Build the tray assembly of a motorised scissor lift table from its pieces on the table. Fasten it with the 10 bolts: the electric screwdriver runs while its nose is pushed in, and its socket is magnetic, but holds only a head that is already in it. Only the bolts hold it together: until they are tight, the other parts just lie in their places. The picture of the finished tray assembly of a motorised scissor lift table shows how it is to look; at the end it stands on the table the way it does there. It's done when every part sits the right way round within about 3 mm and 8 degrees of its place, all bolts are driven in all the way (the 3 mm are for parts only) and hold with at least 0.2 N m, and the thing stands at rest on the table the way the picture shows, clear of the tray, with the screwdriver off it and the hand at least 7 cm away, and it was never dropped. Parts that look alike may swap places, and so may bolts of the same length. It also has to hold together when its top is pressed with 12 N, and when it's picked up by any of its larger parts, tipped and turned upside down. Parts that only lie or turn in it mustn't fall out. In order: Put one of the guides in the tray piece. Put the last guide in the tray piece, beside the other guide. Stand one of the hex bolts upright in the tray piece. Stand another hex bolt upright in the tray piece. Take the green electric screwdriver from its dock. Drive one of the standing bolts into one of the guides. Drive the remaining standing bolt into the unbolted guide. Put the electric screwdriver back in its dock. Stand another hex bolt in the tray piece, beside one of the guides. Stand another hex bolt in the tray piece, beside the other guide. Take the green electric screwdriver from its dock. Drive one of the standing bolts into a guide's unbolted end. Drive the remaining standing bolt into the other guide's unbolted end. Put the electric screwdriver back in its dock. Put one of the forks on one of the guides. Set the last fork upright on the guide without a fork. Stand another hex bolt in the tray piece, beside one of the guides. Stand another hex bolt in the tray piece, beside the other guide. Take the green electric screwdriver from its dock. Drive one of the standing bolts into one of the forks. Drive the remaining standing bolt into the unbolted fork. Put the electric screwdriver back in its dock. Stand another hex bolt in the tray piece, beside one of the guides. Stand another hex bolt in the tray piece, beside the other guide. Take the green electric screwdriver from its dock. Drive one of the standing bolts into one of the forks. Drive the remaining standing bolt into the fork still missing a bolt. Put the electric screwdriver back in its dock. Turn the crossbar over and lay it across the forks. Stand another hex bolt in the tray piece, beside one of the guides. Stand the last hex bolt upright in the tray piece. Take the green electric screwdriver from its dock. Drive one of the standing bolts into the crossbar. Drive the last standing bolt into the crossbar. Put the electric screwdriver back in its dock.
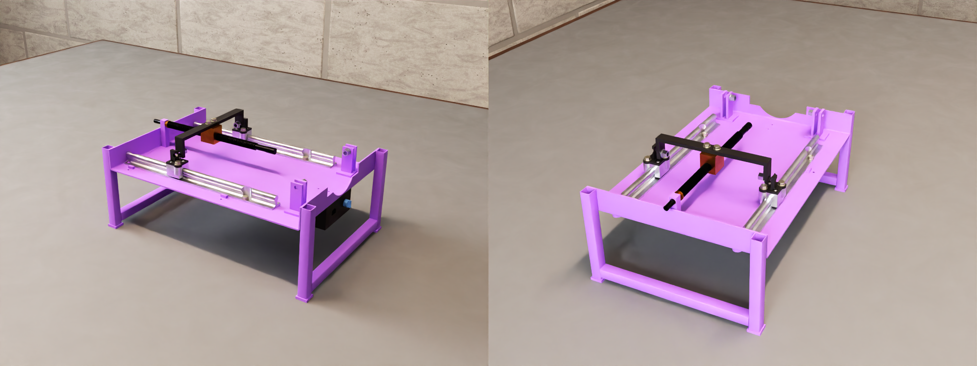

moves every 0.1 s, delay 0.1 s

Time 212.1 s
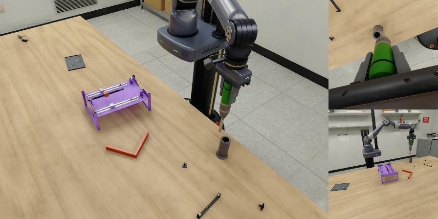C543 R552643422500600500451500587037e539561503

R462496536
R461496537
R462496536
R462497536
R463497536
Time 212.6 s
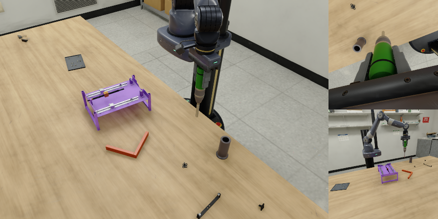C543 R531642441500600500451501587037e529545517

R463497536
R463497537
R463497538
R462497537
R462498536
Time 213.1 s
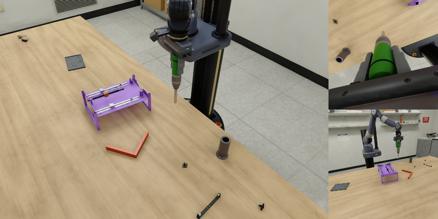C543 R511642461501600500451501587037e521536531

R464498536
R464498537
R463498536
R462498536
R463497537
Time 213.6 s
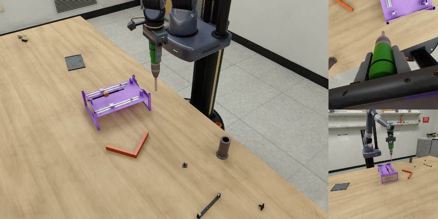C543 R490642481501600500451501587037e515531543

R462498537
R461499536
R463499535
R466498534
R473498528
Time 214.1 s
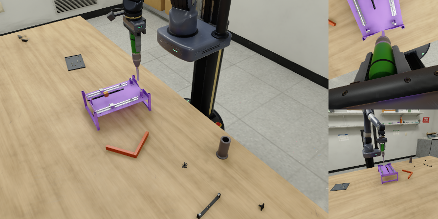C543 R471642500501600500451501587037e510529552

R481498518
R490498509
R496498504501500500500
hold
hold
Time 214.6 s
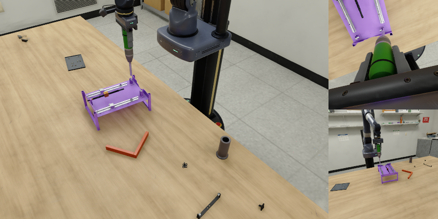C543 R465642506501600501451500587037e509529554

hold
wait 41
R500499501
R501501501
R501502501
R501503500
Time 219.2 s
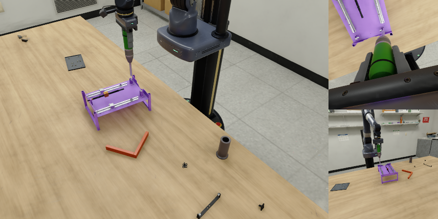C543 R466643506501600501451500587037e508529553

R501504500
R501504501
R500503502
R500502501
R500502501
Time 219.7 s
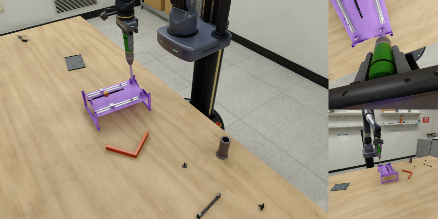C543 R466646506501600501451500587037e507530552

R501502501
R501503501
hold
R500502501
hold
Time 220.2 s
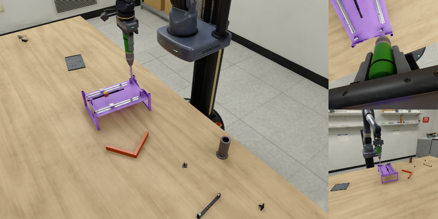C543 R466646506501600501451500587037e507530551

hold
R499501500
hold
R500501500
R501501500
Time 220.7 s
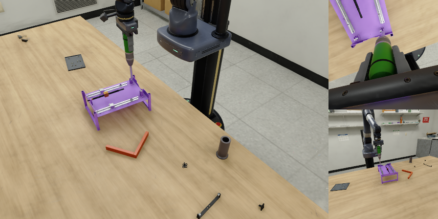C543 R466646505501600501451500587037e507530551

hold
R500501501
hold
R499500501
R500497501
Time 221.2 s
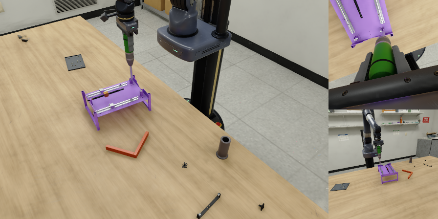C543 R466646505501600501450500587037e507530551

R500493501
R500487501
R500482501
R500482501
R500485500
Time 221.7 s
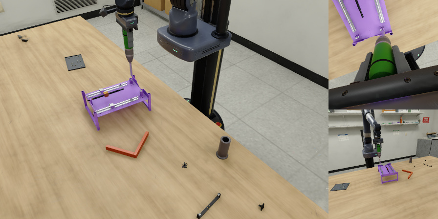C543 R466640506501600501451500587037e510529554

hold
hold
R500498501
hold
hold
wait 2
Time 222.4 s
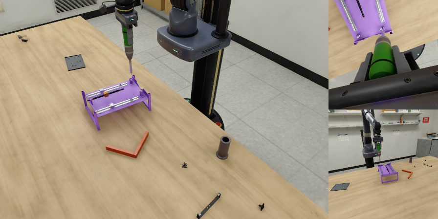C543 R466638505501600501451500587037e511529555

hold
hold
hold
hold
hold
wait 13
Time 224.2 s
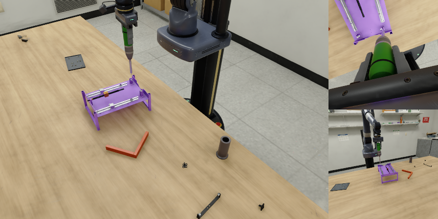C543 R466638505501600501451500587037e511529555

hold
hold
hold
hold
hold
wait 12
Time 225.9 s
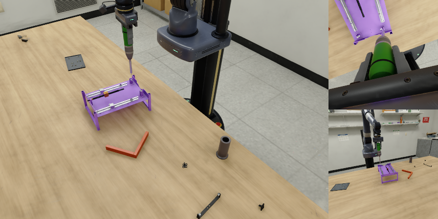C543 R466638505501600501451500587037e511529555

hold
hold
hold
hold
hold
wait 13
